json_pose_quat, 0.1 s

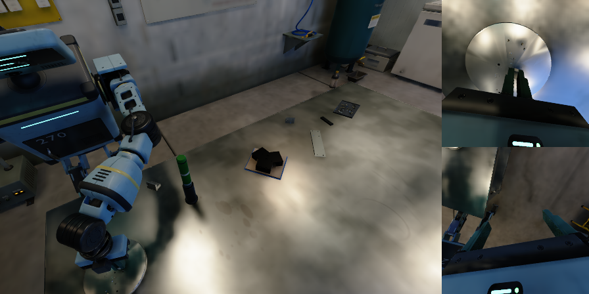R 481 -295 267, 0 0 -100, 58 -82 0, 110. L 632 38 27, -1 1 -100, 30 95 0, 8. Base. Camera 989 209 674, -65 34 -68, 51 86 -5
{"right": {"position": [0.481, -0.295, 0.267], "rotation": [0.001, -0.953, -0.303, 0.001], "gripper": 0.110}, "left": {"position": [0.632, 0.038, 0.027], "rotation": [0.003, -0.153, -0.988, -0.002], "gripper": 0.008}, "base": [0.000, 0.000, 0.000]}

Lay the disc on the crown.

{"left": {"position": [0.632, 0.038, 0.030], "gripper": 0.000}}
